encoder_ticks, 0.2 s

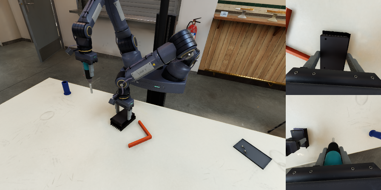R joints -11 14 -18 109 -19 56 15, 402 -282 1011, 0 0 -100, -18 -98 0, 33. L joints -13 68 26 90 -57 52 -124, 439 -62 820, 0 -1 -100, -29 -96 1, 76. Torso joints 542. Base. Camera 1037 223 1420, -78 -24 -57, -33 94 6
1925,2203,1847,3293,1831,2690,2215,33,1899,2825,2344,3068,1397,2641,635,76,542,0,0,2048

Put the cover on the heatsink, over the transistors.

1924,2202,1847,3293,1831,2692,2216,0,1898,2827,2343,3066,1396,2639,636,70,542,0,0,2048
